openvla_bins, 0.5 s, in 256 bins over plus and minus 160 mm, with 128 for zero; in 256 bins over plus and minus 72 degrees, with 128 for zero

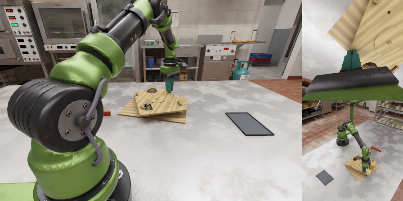R 95 -61 731, 2 90 43, -73 31 -61, 5. Camera 314, -1 -90 -43

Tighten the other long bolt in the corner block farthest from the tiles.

128 131 128 128 128 128 0
